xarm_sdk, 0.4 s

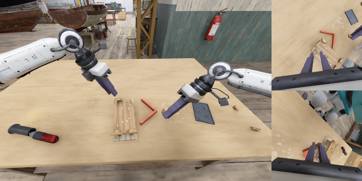R 401 -159 866, -14 56 -82, -36 74 57, 16. L 502 104 926, 8 -32 -95, -58 -79 22, 28. Base. Camera 153 -3 1262, 73 -2 -68, -3 -100 0
right.set_servo_cartesian([401.2, -159.0, 866.2, 145.0, 5.7, -158.1])
right.set_gripper_position(108)
left.set_servo_cartesian([502.0, 103.7, 926.5, 167.1, -14.0, -33.0])
left.set_gripper_position(187)
base.move(0.0, 0.0, 0.0)

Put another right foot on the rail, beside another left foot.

right.set_servo_cartesian([420.8, -119.0, 892.8, 130.0, 0.3, -166.2])
right.set_gripper_position(69)
left.set_servo_cartesian([504.7, 106.3, 944.1, 167.4, -23.7, -47.2])
